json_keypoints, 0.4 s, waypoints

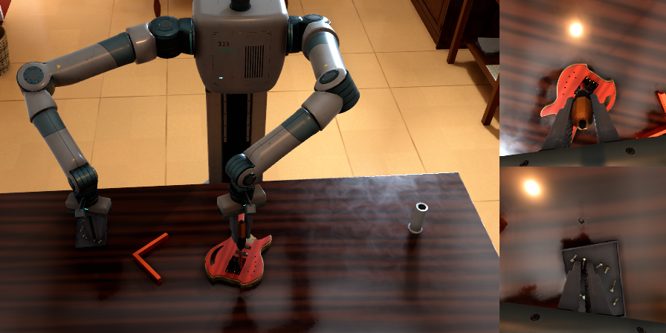R 498 -493 15, 0 0 -100, -25 -97 0, 8. L 667 -36 183, 1 0 -100, 35 -94 0, 27. Base. Camera 1805 -134 1547, -72 7 -69, 8 100 3
{"right": {"points": [498.3, -492.5, 135.0, 501.5, -479.0, 15.0, 494.4, -506.2, 15.0]}, "left": {"points": [665.7, -36.6, 303.2, 674.8, -58.7, 183.2, 658.4, -14.1, 183.2]}, "base": [0.0, 0.0, 0.000]}

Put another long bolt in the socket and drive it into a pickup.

{"right": {"points": [498.0, -492.6, 134.4, 500.4, -481.6, 14.4, 494.7, -503.3, 14.5]}, "left": {"points": [665.3, -36.6, 304.1, 669.7, -45.7, 184.1, 662.8, -26.9, 184.1]}, "base": [0.0, -0.1, 0.000]}
